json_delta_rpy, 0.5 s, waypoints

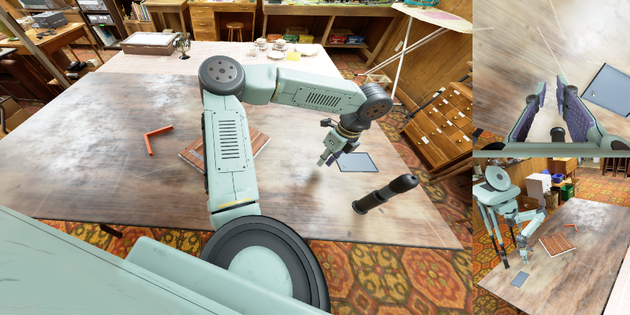R 650 -177 818, -1 0 -100, 69 -72 -1, 19. Base. Head 19 53. Camera 226 24 1294, 56 19 -80, 32 -95 0

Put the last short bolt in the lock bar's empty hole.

{"arm": {"position": {"x": 35.0, "y": -93.0, "z": -10.6}, "rotation": {"roll": -0.2, "pitch": -0.3, "yaw": 5.3}}}
